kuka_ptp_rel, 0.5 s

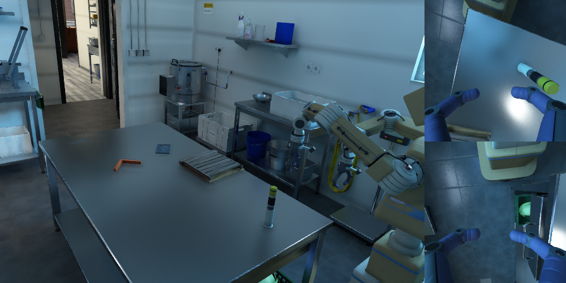R joints 99 11 -111 91 -71 6 88, 398 -136 102, 0 -1 -100, 14 99 -1, 44, tips 0 -31 130, 0 30 131. L joints 121 8 -127 67 -72 39 77, 484 205 253, 0 0 -100, -36 93 0, 47, tips 0 32 130, 0 -31 130. Torso joints 492. Base. Camera -300 1351 894, 72 -59 -37, -61 -79 7

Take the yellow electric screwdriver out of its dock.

R: GRIP(44.3)
L: PTP_REL {A1 4.63, A2 14.02, A3 -5.89, A4 9.27, A5 2.11, A6 -2.47, A7 -21.18}
L: GRIP(47.0)
